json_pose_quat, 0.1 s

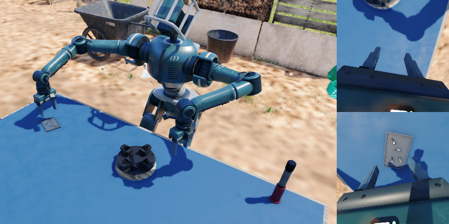R 483 -504 86, 0 1 -100, 100 -1 0, 74. L 466 291 195, 1 -1 -100, -96 29 -1, 60. Base. Camera 1268 615 980, -74 -36 -57, -48 87 7
{"right": {"position": [0.483, -0.504, 0.086], "rotation": [0.004, -0.711, -0.703, -0.001], "gripper": 0.074}, "left": {"position": [0.466, 0.291, 0.195], "rotation": [0.000, 0.594, -0.804, 0.007], "gripper": 0.060}, "base": [0.000, 0.000, 0.000]}

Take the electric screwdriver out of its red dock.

{"right": {"position": [0.495, -0.516, 0.064], "rotation": [0.001, -0.708, -0.706, -0.002]}, "left": {"position": [0.452, 0.338, 0.205], "rotation": [0.002, 0.588, -0.809, 0.003]}}
